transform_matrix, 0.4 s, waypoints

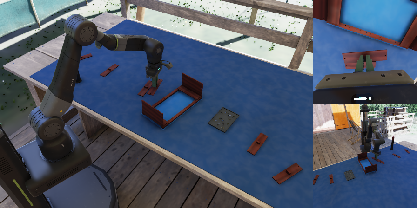R 634 -28 73, 0 0 -100, -86 -51 0, 7. Base. Camera -21 -920 958, 44 59 -68, 79 -61 -2
matrix: 0.505 -0.863 0.001 0.634 -0.863 -0.505 -0.002 -0.028 0.002 0.001 -1.000 0.073; gripper: 0.007
base: 0.000 0.000 0.000

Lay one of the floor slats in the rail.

matrix: 0.444 -0.896 -0.003 0.654 -0.896 -0.444 -0.005 -0.170 0.003 0.005 -1.000 0.086; gripper: 0.000
